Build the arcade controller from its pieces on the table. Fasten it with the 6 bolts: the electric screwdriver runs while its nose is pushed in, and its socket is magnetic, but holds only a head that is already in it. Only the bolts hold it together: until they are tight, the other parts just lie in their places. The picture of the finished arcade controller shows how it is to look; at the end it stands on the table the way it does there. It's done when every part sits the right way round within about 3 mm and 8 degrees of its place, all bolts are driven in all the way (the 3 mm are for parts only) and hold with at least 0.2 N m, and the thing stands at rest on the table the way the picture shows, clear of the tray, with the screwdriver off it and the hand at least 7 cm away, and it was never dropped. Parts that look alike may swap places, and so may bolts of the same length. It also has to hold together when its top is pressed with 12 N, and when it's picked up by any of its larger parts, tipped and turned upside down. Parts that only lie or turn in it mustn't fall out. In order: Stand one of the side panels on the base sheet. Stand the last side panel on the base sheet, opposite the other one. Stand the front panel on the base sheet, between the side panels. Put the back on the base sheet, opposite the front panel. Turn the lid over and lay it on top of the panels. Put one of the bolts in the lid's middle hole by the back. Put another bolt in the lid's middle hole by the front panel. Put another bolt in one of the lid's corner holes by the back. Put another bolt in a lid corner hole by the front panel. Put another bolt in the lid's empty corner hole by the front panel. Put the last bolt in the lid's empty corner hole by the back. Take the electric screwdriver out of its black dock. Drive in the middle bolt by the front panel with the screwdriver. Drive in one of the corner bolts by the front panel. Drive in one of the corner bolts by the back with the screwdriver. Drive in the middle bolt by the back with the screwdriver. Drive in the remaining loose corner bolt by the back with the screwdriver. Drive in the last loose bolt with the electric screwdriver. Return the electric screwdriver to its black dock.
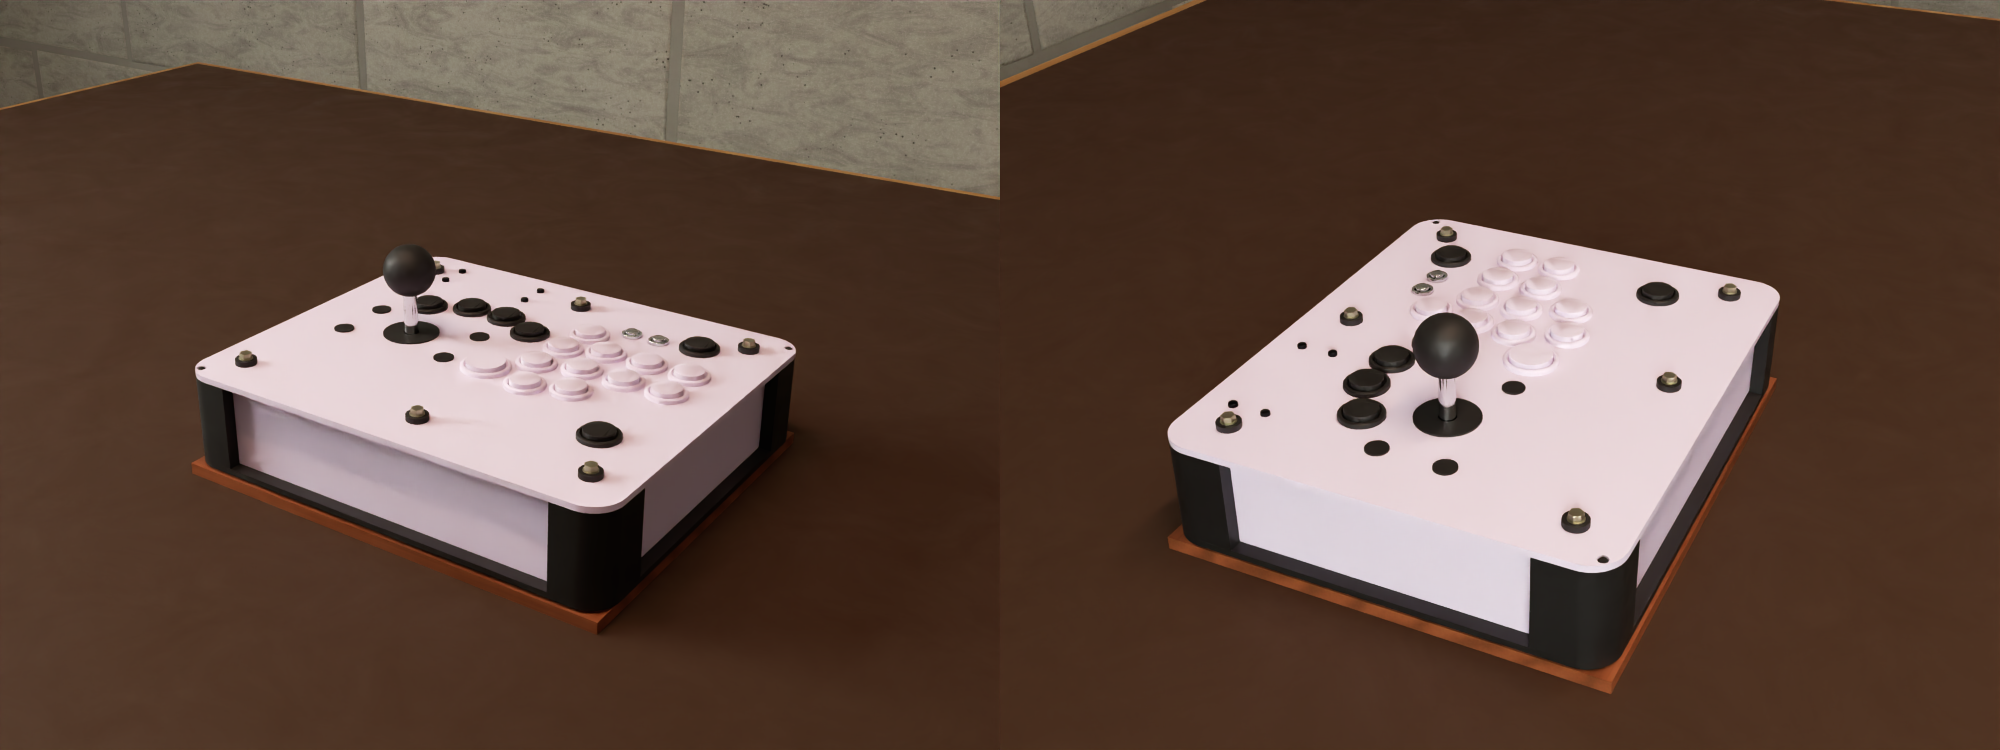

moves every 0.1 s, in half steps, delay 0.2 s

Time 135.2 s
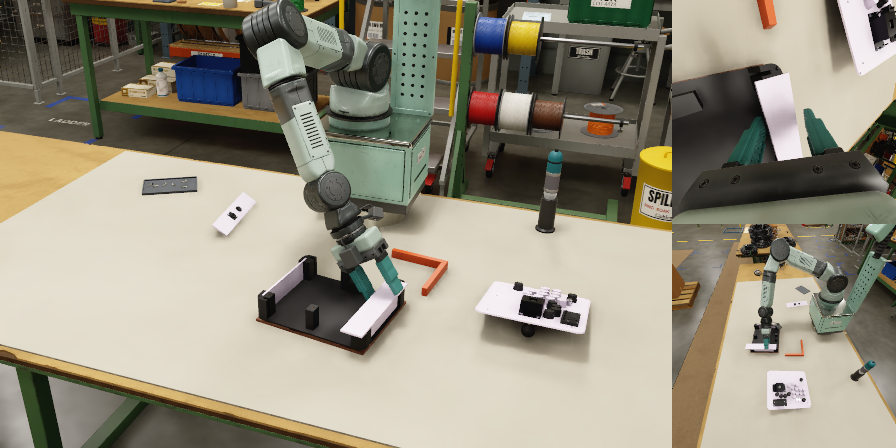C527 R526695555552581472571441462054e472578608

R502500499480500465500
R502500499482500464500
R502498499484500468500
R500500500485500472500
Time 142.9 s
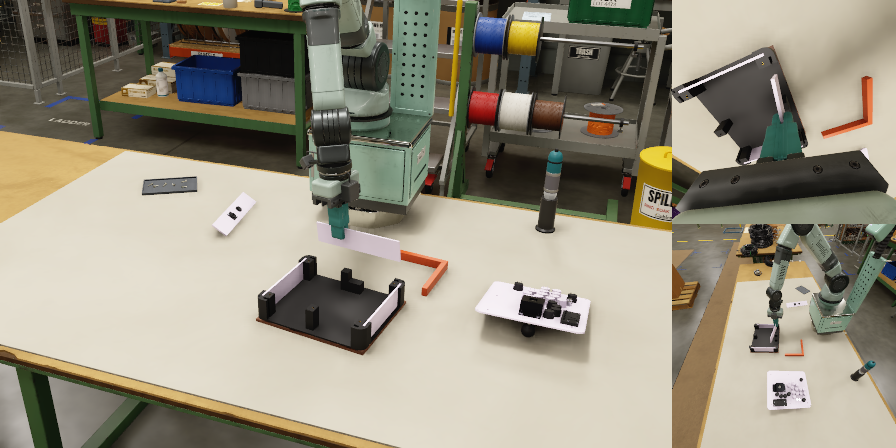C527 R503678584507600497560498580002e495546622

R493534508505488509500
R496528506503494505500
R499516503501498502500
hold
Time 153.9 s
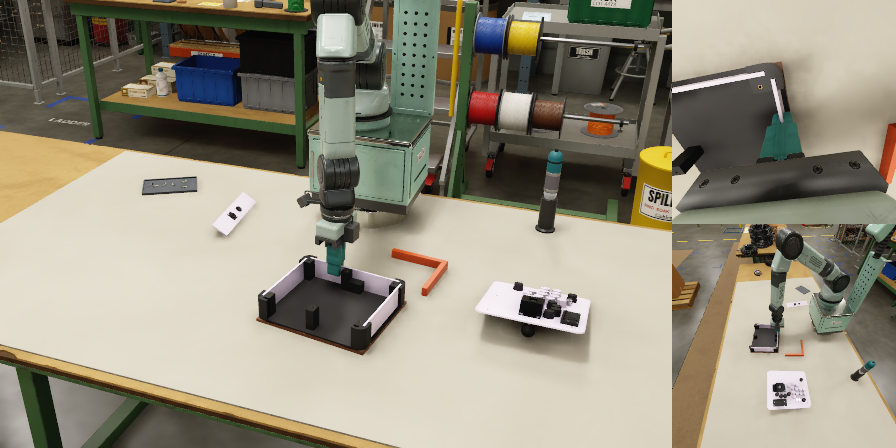C527 R501700587498600501547500588002e502562606

hold
hold
hold
hold
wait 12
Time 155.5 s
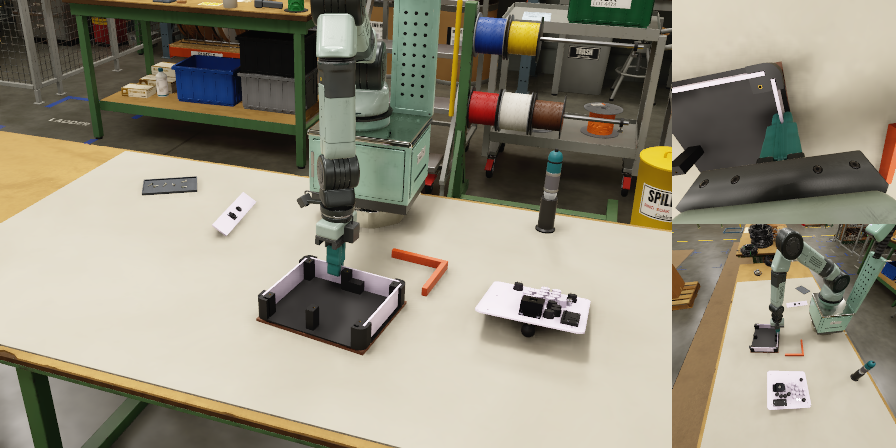C527 R501700587498600501547500588002e502562606

hold
hold
hold
hold
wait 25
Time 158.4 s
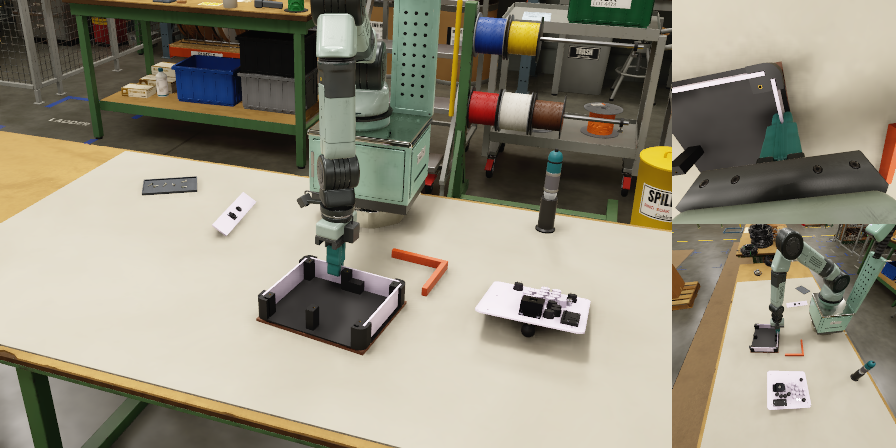C527 R501700587498600501547500588002e502562606

hold
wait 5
R500504500500500500518
hold
hold
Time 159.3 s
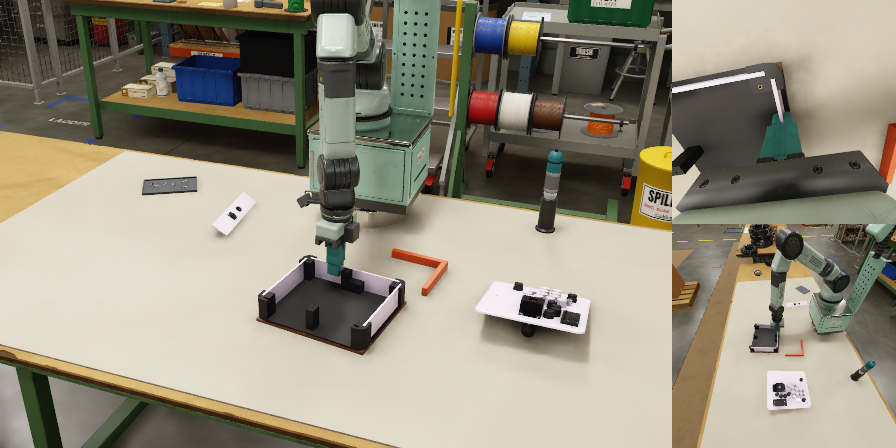C527 R501700587498600501547500588002e502562606

hold
R500498500
R500490500
R499480503
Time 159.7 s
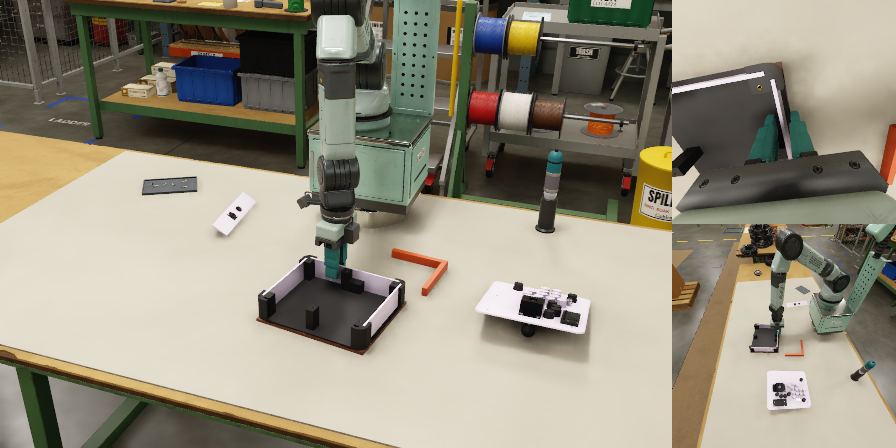C527 R501701587498600501547500588020e503563606

R495466503500502500500
R488458506501506497500
R473460509502510495500
R456468516504516494500
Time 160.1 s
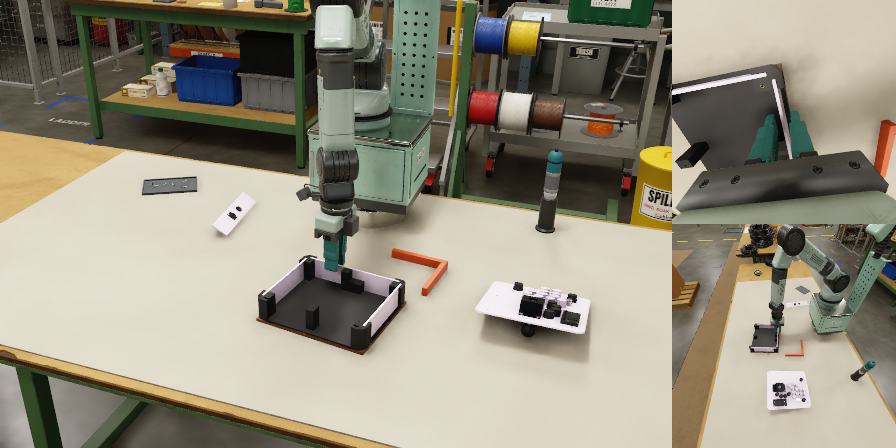C527 R501695587498600501548500588020e502559608

R437482521504524491500
R423494526503530487528
R415500537504532487500
R415502544506534486500
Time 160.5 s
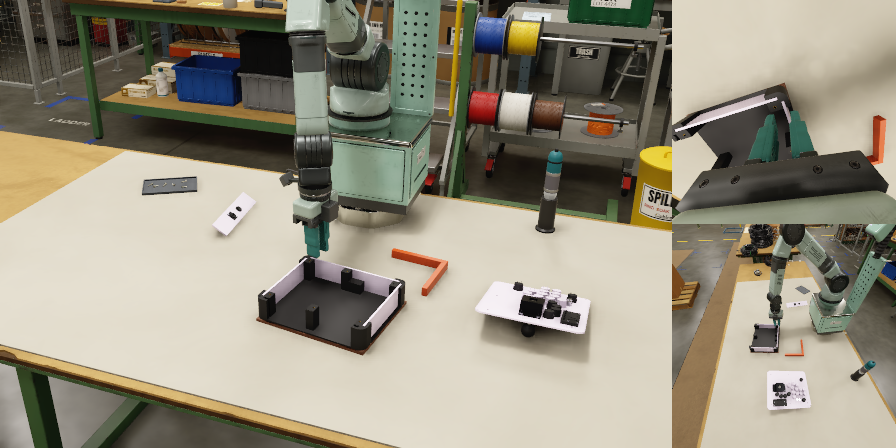C527 R490690591504600503560495580020e489554616

R417504549506536486500e408512557
R417506554503536485500
R421506556503534485500
R425504559506534486500
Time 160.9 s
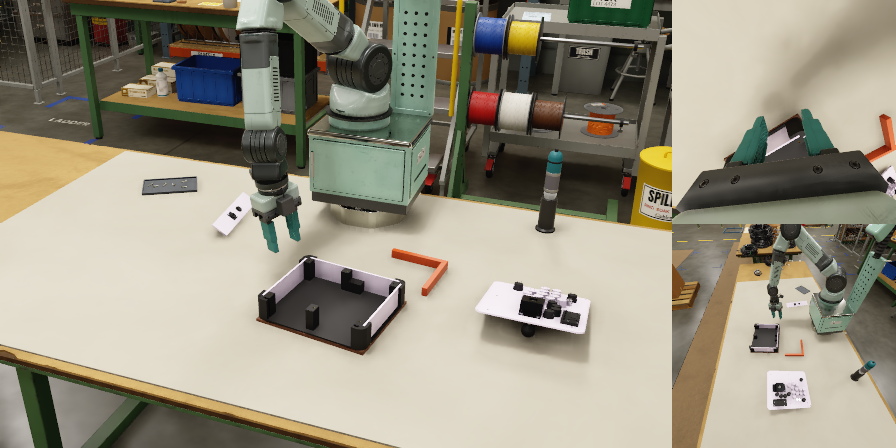C527 R472690601516599504577485561048e468556627

R429502563506536486500
R435500565504534487500
R436502569504534487500
R438504572506536486500
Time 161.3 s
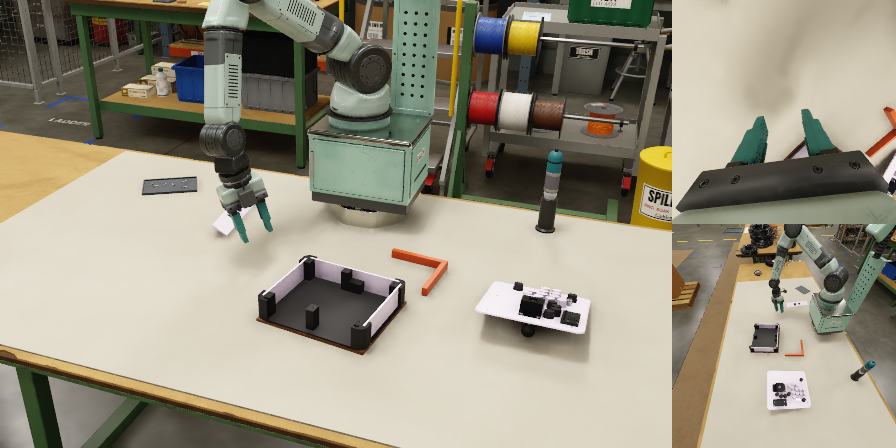C527 R456691614527596502588474539048e452560643

R443504577506536486500
R446502582506534486500
R451504584504534487500
R454506582504534487500
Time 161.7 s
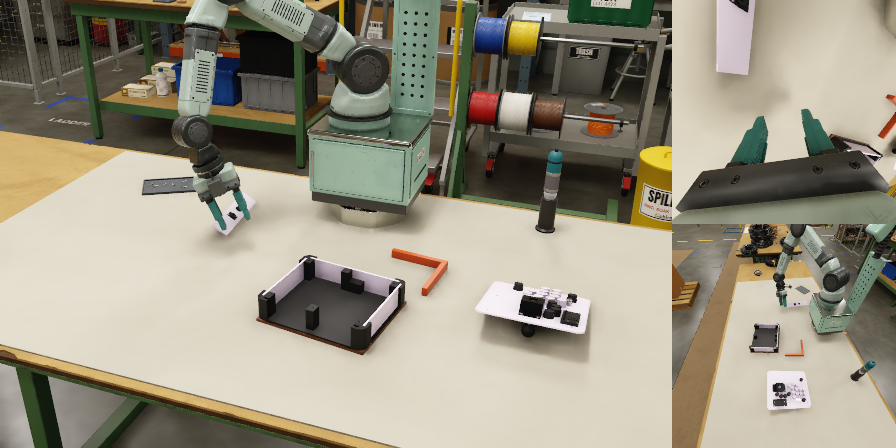C527 R443691630537593497592463514048e442563659

R461508581504534487500
R472510573505530488500
R485518557504524491500
R499528541503516492500
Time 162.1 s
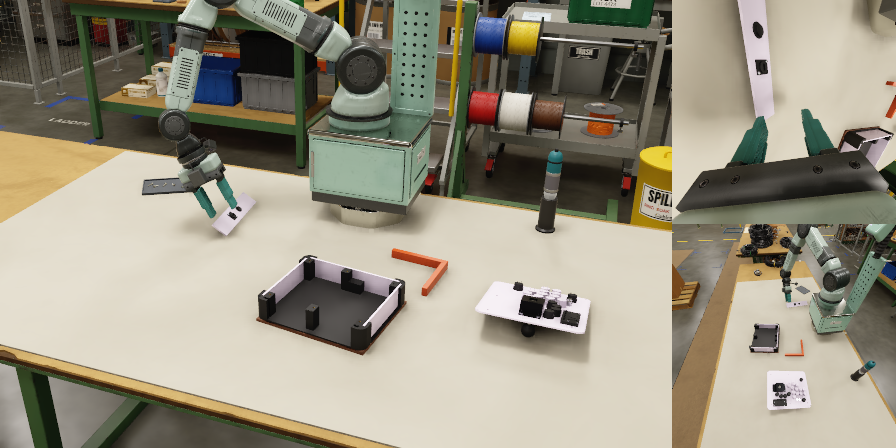C527 R434693647545589489588454490048e436567675

R507534523502510495500
R513534507
R513528500
R512520501
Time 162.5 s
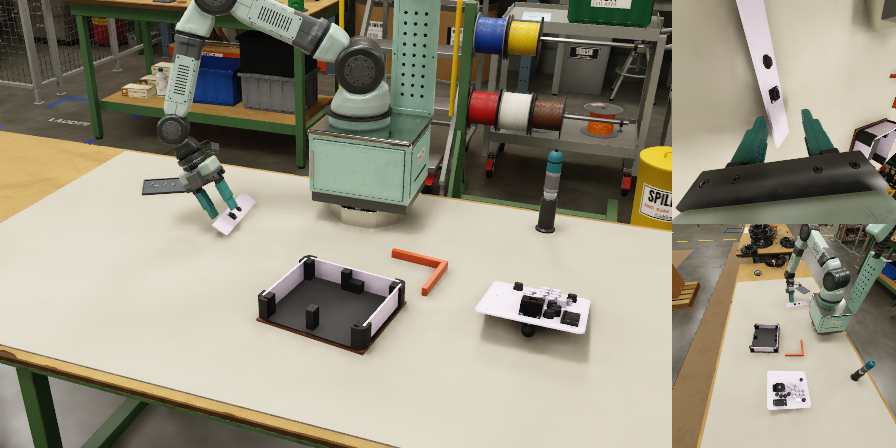C527 R434699655548587486584450480048e433572682

R504508500
R502502499
hold
hold
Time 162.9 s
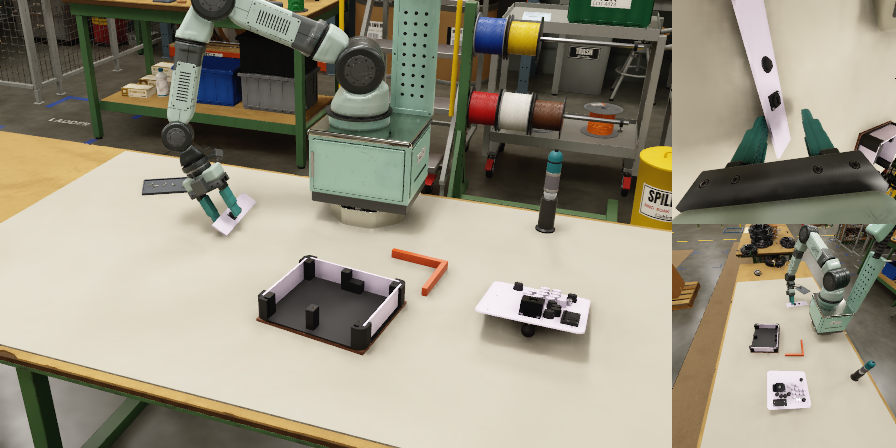C527 R436702655548587486584450480048e432575682

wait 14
R500500500500502500460
R500500500500502500460
R500500500500500500460
R500500500500500500467
hold
